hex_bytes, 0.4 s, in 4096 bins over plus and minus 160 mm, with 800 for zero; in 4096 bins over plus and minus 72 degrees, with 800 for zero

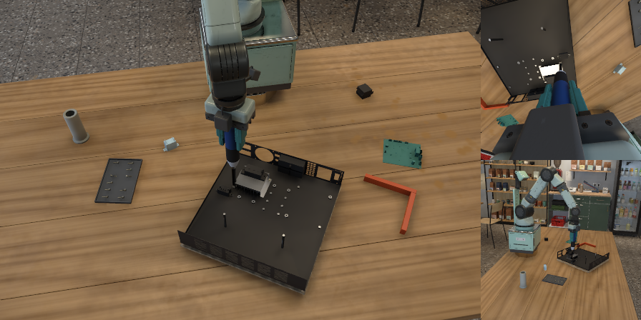R -34 693 642, 0 100 2, -92 -1 40, 32. Camera 892, -2 76 64, 100 2 0

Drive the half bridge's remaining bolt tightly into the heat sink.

7E98067E1800800800FFC
